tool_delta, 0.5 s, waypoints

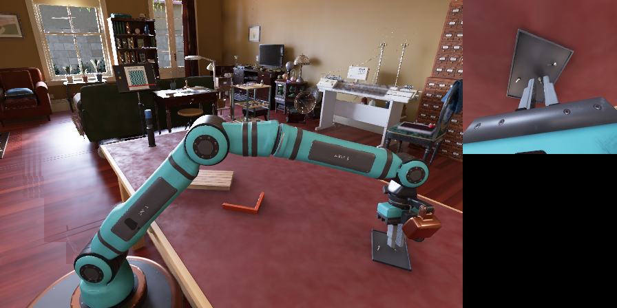R 484 549 639, 2 99 -15, 99 0 14, 16. Base. Camera 578, 0 38 92, 100 0 0

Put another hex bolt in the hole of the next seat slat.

R509500491499435499501 B500500500
